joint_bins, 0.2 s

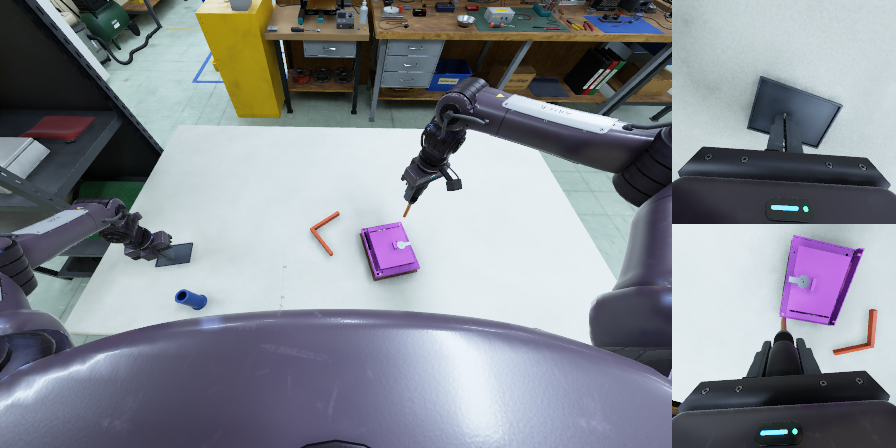R joints 91 43 -102 87 -77 1 107, 533 -230 220, 3 2 -100, -46 89 0, 34. L joints 55 61 -96 46 -52 12 -77, 414 587 15, 0 -1 -100, 39 -92 0, 2. Torso joints 822. Base. Head 0 60. Camera 123 1 756, 50 0 -87, 0 -100 0

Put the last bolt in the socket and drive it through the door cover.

128 128 128 128 128 128 128 0 128 128 128 128 128 128 128 0 128 128 128 128 128 128
